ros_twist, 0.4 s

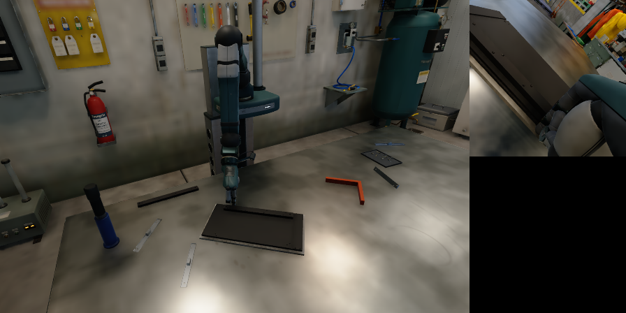R 528 -266 19, 12 -7 -99, 85 -51 14, 0, tips 21 44 80, 17 47 124, 6 44 74. Base. Camera 1212 -543 600, -81 35 -47, 42 91 -5

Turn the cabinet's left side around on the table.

twist: {linear: {x: -0.004, y: 0.002, z: 0.070}, angular: {x: 0.00, y: 0.00, z: 0.00}}
gripper: {position: 0.000}
thumb: {thumb_x: 0.000, thumb_y: 0.000, thumb_z: 0.000}
index: {index_x: 0.002, index_y: -0.010, index_z: -0.002}
middle: {middle_x: 0.000, middle_y: 0.000, middle_z: 0.000}
cmd_vel: {linear: {x: 0.000, y: 0.000}, angular: {z: 0.000}}
